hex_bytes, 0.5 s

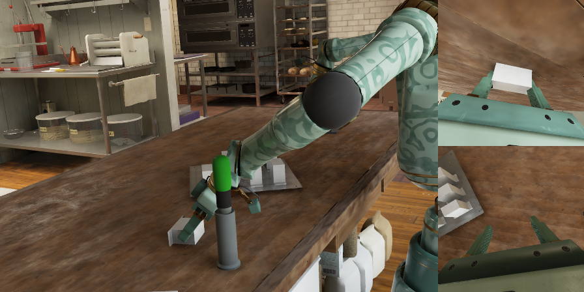R 272 321 1694, -42 90 9, 22 0 98, 81. L -98 453 1042, -60 78 17, -29 -1 -96, 66. Base. Camera 476, -2 25 97, 100 7 0

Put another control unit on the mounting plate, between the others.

80080080080080080043F7AD81179580A7F97F87E0800800800
